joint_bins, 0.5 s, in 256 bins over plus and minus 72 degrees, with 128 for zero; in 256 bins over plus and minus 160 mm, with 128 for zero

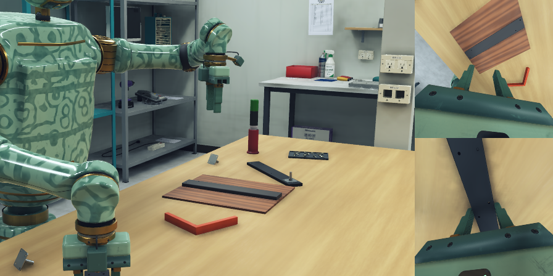R joints 67 43 -56 53 96 -100 -92, 583 -437 16, 0 0 -100, 79 61 0, 47. L joints 91 64 -65 116 144 -135 -30, 438 312 254, -1 -1 -100, 74 -67 0, 44. Torso joints 276. Base. Camera 1165 -1198 502, -43 88 -20, 89 45 2

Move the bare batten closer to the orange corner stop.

133 134 129 142 138 113 141 87 128 128 128 128 128 128 128 101 128 128 128 128
